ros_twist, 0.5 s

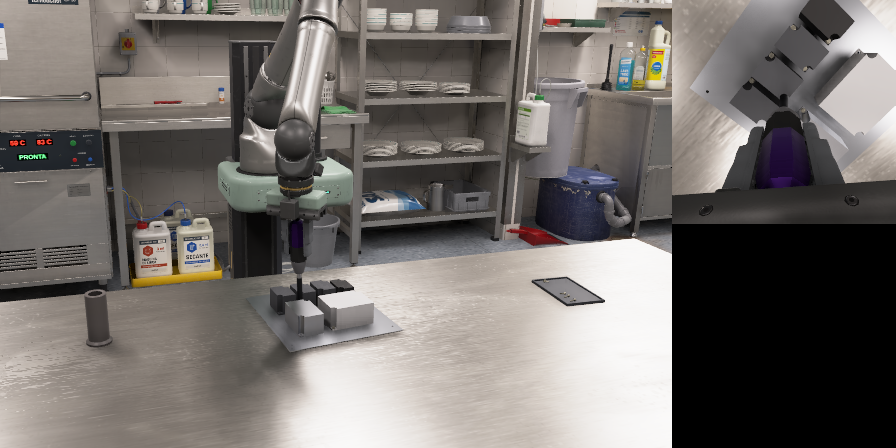R 490 -48 149, -5 5 -100, 63 77 0, 31. Base. Camera 1754 -410 595, -90 32 -29, 33 95 2

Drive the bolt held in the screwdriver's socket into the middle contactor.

twist: {linear: {x: 0.000, y: 0.000, z: -0.002}, angular: {x: 0.00, y: 0.00, z: 0.00}}
gripper: {position: 0.000}
cmd_vel: {linear: {x: 0.000, y: 0.000}, angular: {z: 0.000}}
